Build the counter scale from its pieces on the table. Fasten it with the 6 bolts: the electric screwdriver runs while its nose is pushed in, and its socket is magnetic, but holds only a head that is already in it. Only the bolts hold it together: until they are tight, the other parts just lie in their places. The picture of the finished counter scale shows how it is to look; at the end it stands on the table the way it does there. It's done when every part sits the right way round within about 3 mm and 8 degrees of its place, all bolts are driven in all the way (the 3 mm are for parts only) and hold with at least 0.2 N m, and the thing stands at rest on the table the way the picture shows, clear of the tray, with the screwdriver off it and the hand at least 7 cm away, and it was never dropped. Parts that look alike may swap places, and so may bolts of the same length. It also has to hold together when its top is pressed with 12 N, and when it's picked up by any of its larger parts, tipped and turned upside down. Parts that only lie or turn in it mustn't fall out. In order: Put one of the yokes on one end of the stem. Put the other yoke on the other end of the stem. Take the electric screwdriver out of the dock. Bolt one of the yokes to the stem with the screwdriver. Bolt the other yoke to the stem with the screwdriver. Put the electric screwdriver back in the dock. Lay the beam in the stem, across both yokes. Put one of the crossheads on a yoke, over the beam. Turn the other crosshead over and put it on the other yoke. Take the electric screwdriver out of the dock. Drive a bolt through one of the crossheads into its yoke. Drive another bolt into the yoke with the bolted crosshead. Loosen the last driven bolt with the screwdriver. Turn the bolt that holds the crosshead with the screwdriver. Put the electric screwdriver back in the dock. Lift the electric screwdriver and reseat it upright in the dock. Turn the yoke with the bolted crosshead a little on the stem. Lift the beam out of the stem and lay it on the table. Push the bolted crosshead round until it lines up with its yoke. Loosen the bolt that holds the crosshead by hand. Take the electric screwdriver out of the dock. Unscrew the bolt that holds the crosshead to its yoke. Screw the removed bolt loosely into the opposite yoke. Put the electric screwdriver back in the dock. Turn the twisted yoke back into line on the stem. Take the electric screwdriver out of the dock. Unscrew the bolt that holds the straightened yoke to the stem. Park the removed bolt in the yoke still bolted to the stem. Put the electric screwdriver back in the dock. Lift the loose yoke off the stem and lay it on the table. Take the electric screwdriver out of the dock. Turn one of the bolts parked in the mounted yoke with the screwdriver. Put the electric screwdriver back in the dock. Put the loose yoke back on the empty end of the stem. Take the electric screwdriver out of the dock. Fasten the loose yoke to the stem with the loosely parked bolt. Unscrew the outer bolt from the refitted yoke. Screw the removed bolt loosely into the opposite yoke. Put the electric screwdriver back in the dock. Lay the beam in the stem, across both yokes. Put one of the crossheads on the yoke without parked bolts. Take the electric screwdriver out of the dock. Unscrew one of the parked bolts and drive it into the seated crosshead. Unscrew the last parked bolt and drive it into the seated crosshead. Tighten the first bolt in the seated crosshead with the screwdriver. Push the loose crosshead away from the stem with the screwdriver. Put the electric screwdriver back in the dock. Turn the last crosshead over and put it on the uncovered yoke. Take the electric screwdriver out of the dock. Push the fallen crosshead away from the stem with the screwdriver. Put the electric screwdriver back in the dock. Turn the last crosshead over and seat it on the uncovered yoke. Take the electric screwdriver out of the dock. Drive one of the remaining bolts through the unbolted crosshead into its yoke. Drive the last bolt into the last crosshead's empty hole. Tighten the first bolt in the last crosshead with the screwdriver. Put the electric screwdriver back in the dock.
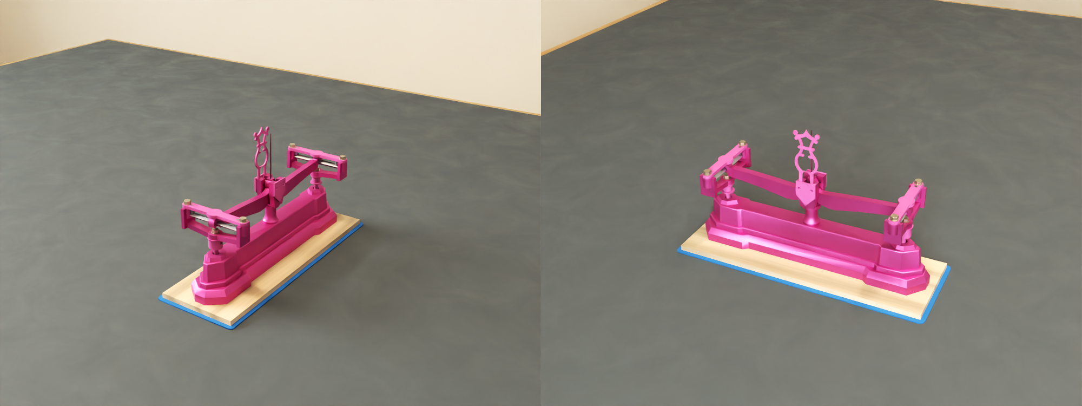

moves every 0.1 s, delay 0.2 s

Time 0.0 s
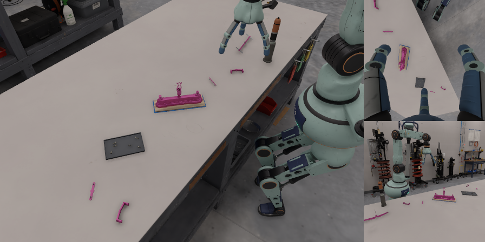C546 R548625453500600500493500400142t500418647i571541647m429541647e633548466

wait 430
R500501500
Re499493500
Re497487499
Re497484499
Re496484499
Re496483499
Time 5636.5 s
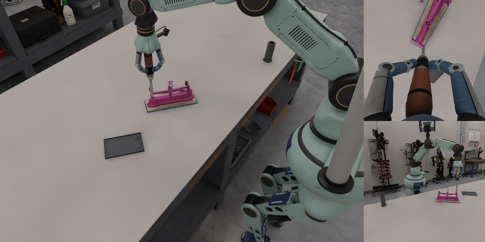C546 R467657463499600502527502404023t500476644i514508642m484508643e548576434

Rt498527485
Rt498527485
Rt498527485
Rt498527485
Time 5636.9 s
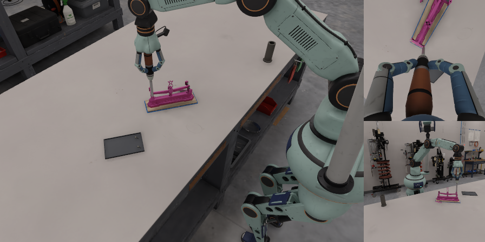C546 R467657463499600502527502404023t500476644i514508642m484508643e548576434

Rt498527485
Rt498527485
Rt498527485
Rt498527485
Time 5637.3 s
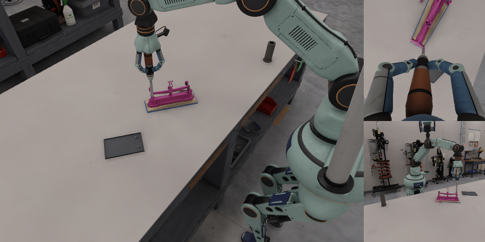C546 R467657463499600502527502404023t500476644i514508642m484508643e548576434

Rt498527485
Rt498527485
Rt498527485
Rt498527485
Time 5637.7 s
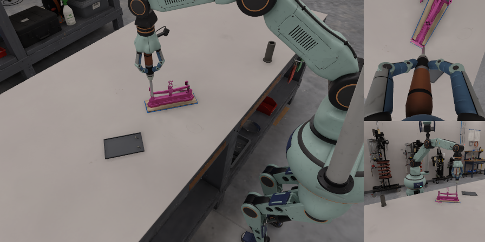C546 R467657463499600502527502404023t500476644i514508642m484508643e548576434

Rt498527485
Rt498527485
Rt498527486i483488488
R500498500t498527486
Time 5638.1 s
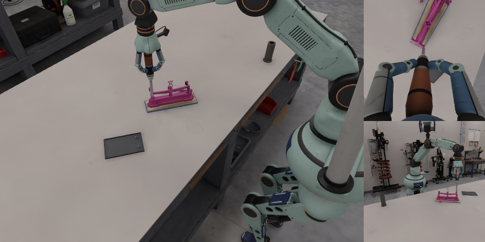C546 R467657463499600502527502404023t500476644i514508642m484508643e548576434

R500497500t498527486
R500495500t498527485
R501491500t498527485
R502487500t498527485
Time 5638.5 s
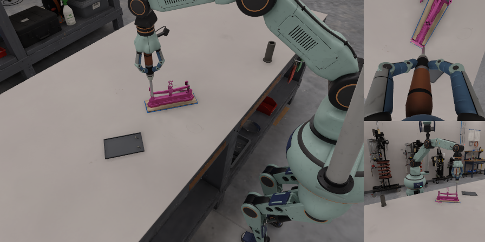C546 R467657463499600502527502404023t500476644i514508642m484508643e548576434

R503481500500499501500t498527485
R506474502501499502500t498527485
R512466505502499504500t498527486
R519464511502499505500t498527486
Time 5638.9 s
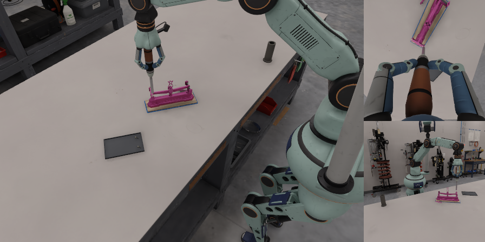C546 R468650464498600502528503404023t500476644i514508642m484508643e551572433

R526468518501499504500t498527485
R530479525501500503500t498527485
R531494530501501501500t498527486
R529508532501502499500t498527486
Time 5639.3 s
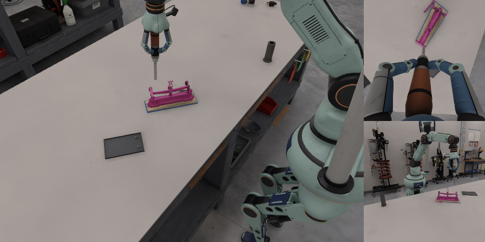C546 R477637470491600504529507404023t500476644i514508642m485508643e563560434

R524522530500502498500t498527486
R519533527499502497500t498527486
R514541524498501496500t498527486
R509542520498500496500t498527485
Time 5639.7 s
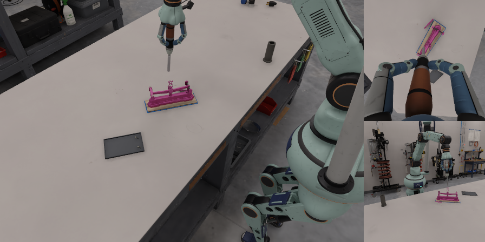C546 R487641482492600505527507404023t500476644i514508642m485508643e567559437

R506540515499499496500t498527485
R503532509499499497500t498527486
R502523505t498527486
R501513502500499499500t498527486
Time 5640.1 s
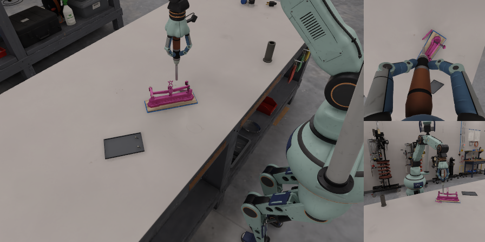C546 R492661491499600502527502404023t500476644i514508642m485508643e561568446

R501505500t498527485i483488487
R500500500500500500500t498527485
Rt498527486
Rt498527486
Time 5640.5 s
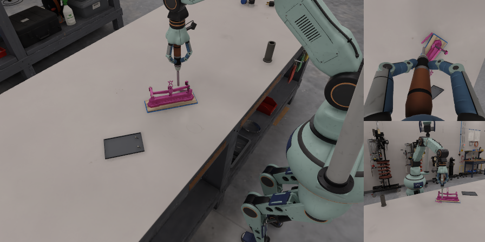C546 R493666492500600501528501404023t500476644i514508642m485508643e560570447

Rt498527486
Rt498527486
Rt498527486
Rt498527486
Rt498527486
Rt498526486
Rt498526486
Rt498527486
Rt498527486
Rt498527486
Rt498526486
Rt498526486
Rt498527486
Rt498527486
Rt498527486
Rt498526486
Rt498526486
Rt498527486
Rt498527486
Rt498526486
Rt498526486
Rt498526486
Rt498527486
Rt498527486
Rt498526486
Rt498526486
Rt498526486
Rt498527486
Rt498527486
Rt498526486
Rt498526486
Rt498526486
Rt498526486
Rt498526486
Rt498526486
Rt498526486
Rt498526486
Rt498526486
Rt498526486
Rt498526486
Rt498526486
Rt498526486
Rt498526486
Rt498526486
Rt498526486
Rt498526486
Rt498526486
Rt498526486
Rt498526486
R500500500t498526486
R500504500t498526486
R501509499t498526486
R501514499t498526486
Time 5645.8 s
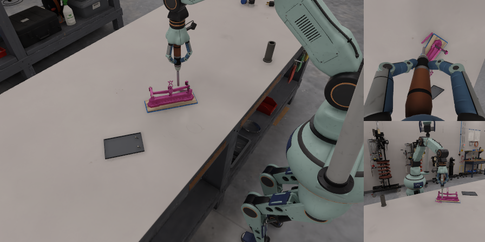C546 R493667492500600501528501404023t500476644i514508642m485508643e559571447

R501517499t498526486
R501515499t498526486
R501511500t498526486
R501507500t498526486
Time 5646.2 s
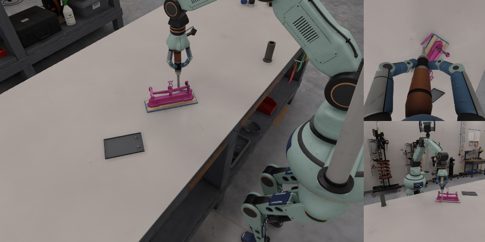C546 R493674492500600501528501404023t500476644i514508642m485508643e558573448

R501504500t498526486
R502503500t498526486
R503502501t498526486
R504500502t498526486
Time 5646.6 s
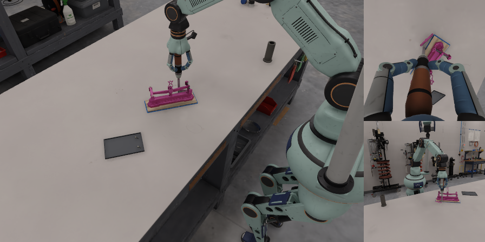C546 R493677492500600501528501404023t500476644i514508642m485508643e558573448

R506499502t498526486
R507499501t498526486
R506499501t498526486
R506499502t498526486
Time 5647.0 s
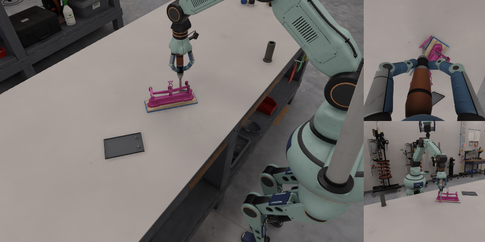C546 R496677493500600501528501404023t500476644i514508642m485508643e559572449

R506499503t498526486
R506499504t498526486
R504499504t498526486
R503499504t498526486
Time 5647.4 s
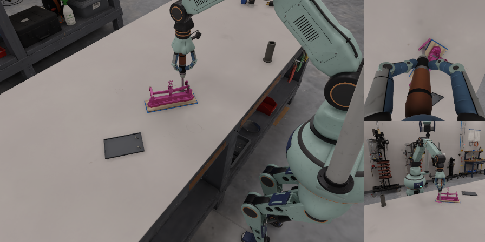C546 R498677494500600501528501404023t500476644i514508642m485508643e560571449

R502499505t498526486
R502499505t498526486
R503499505t498526486
R503499505t498526486
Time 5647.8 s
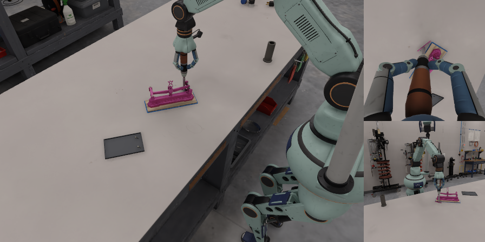C546 R499677496500600501528501404023t500476644i514508642m485508643e560572450

R503499505t498526486
R503499505t498526486
R503499505t498526486
R503499504t498526486
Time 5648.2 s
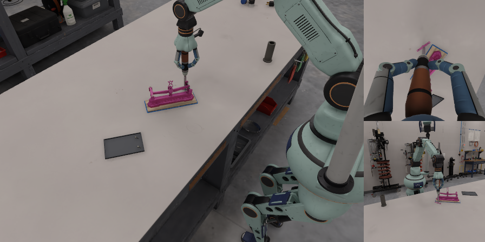C546 R501677498500600501528501404023t500476644i514508642m485508643e561572451

R502499504t498526486
R502499503t498526486
R501499502t498526486
R501499502t498526486
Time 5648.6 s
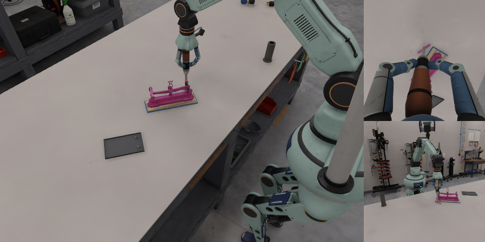C546 R502677500500600501528501404023t500476644i514508642m485508643e561572452

Rt498526486
R500499500t498526486
Rt498526486
Rt498526486
Rt498526486
Rt498526486
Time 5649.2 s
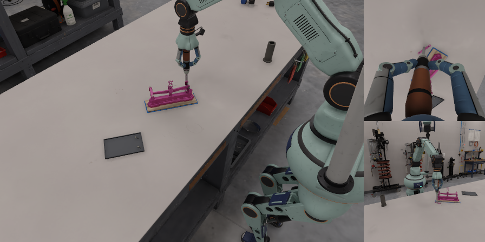C546 R502677500500600501528501404023t500476644i514508642m485508643e561572452

Rt498526486
Rt498526486
Rt498526486
Rt498526486
Rt498526486
Rt498526486
Rt498526486
Rt498526486
Rt498526486
Rt498526486
Rt498526486
Rt498526486
Rt498526486m527480476
Rt498526486
Rt498526486
Rt498526486
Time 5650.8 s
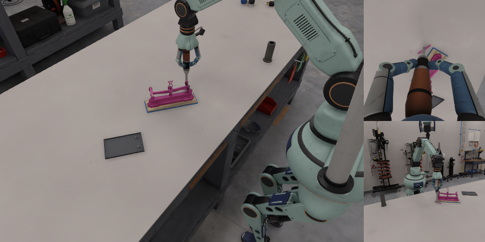C546 R502677500500600501528501404023t500476644i514508642m485508643e561572452

Rt498526486
Rt498526486
Rt498526486
Rt498526486
Rt498526486
Rt498526486
Rt498526486
Rt498526486
Rt498526486
Rt498526486
Rt498526486
Rt498526486
Rt498526486
Rt498526486
Rt498526486m527479476
Rt498526486
Rt498526486
Rt498526486
Rt498526486
Rt498526486
Rt498526486
Rt498526486
Rt498526486
Rt498526486
Rt498526486
Rt498526486
Rt498526486
Rt498526486
Rt498526486
Rt498526486
Rt498526486
R500498500t498526486
R500495500t498526486
R499493499t498526486
R499491498t498526486
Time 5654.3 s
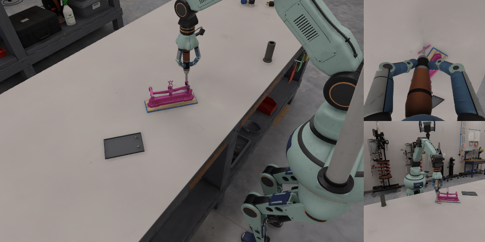C546 R502677500500600501528501404023t500476644i514508642m485508643e562572452

R497491496t498526486
R496491493t498526486
R494492491t498526486
R494493490t498526486
